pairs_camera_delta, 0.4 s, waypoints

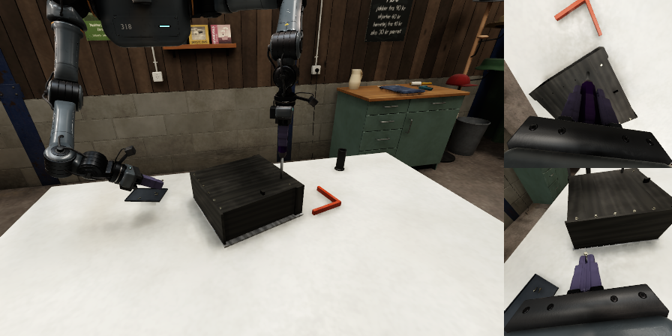R -330 58 867, 75 32 58, 50 32 -81, 2. L 106 -93 831, 1 88 47, -21 46 -86, 27. Base. Camera 581, -2 -89 -46

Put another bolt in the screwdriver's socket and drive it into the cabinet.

R: position x=+11 y=-2 z=-20 rotation rx=+5.2 ry=+1.5 rz=+0.7 grip=-2 | L: position x=+0 y=+3 z=+3 rotation rx=-0.5 ry=+0.2 rz=-0.3 grip=-27 | base forward=+0 left=+0 turn_left=+0.0
